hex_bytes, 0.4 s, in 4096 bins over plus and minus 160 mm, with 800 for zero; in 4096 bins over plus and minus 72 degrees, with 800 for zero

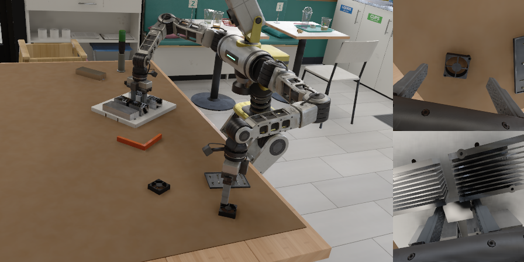R -189 783 1820, 0 100 1, 85 1 -53, 48. L 179 737 1101, 0 100 0, 28 0 96, 100. Base. Camera 818, 5 44 90, 99 -11 0

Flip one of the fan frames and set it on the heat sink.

8017FE7798008008008F67C07EF9268057F57B73C5800800800
